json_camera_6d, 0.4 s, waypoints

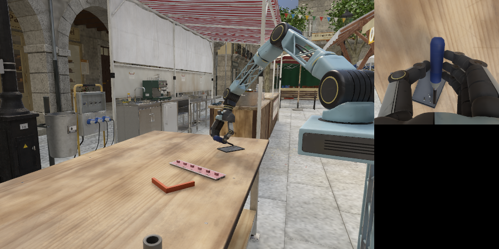R 206 85 1523, -26 96 -14, -75 -10 65, 25, tips 0 -26 175, 30 23 178, 0 23 177, -30 23 177. Base. Camera 1177, 0 -99 -16
{"arm": {"position": [0.206, 0.085, 1.523], "rotation": [-0.611, -0.274, -0.743, -0.749, -0.102, 0.654], "gripper": 0.025, "thumb": [0.000, -0.026, 0.175], "index": [0.030, 0.023, 0.178], "middle": [0.000, 0.023, 0.177], "ring": [-0.030, 0.023, 0.177]}, "base": [0.000, 0.000, 0.000]}

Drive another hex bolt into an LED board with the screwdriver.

{"arm": {"position": [0.204, 0.083, 1.519], "rotation": [-0.611, -0.274, -0.743, -0.750, -0.101, 0.654], "gripper": 0.010, "thumb": [0.000, -0.002, 0.166], "index": [0.030, 0.009, 0.173], "middle": [0.000, 0.010, 0.173], "ring": [-0.030, 0.009, 0.172]}, "base": [0.000, 0.000, 0.000]}
